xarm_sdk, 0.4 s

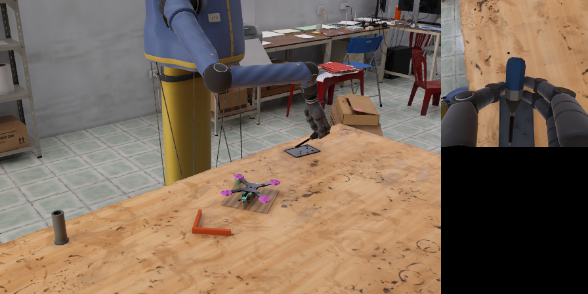R 689 142 84, 3 38 -92, 95 -29 -9, 28, tips 0 -26 176, 15 24 178, -15 24 178. Base. Camera 1926 -1694 893, -67 64 -38, 69 72 0
arm.set_servo_cartesian([689.0, 141.5, 84.2, -174.4, -21.8, 70.7])
arm.set_gripper_position(155)
arm.move_thumb(0.0, -26.1, 176.3)
arm.move_index(15.2, 24.2, 177.6)
arm.move_middle(-15.2, 24.1, 177.8)
base.move(0.0, 0.0, 0.0)

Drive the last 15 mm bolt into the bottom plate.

arm.set_servo_cartesian([689.6, 138.5, 99.8, -174.3, -21.8, 70.7])
arm.set_gripper_position(72)
arm.move_thumb(0.0, -2.2, 167.3)
arm.move_index(15.2, 6.1, 171.4)
arm.move_middle(-15.2, 4.1, 169.9)
